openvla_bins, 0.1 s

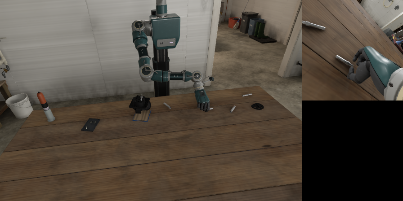R 343 60 1218, 6 83 56, 25 53 -81, 11, tips 17 28 106, 18 65 108, 6 43 74, -10 40 66, -21 39 59. Base. Camera 761, -6 -83 -56

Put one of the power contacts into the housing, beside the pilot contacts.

128 130 130 128 128 128 30 128 128 128 128 128 128 128 128 128 128 128 128 128 128 128 128 128 128
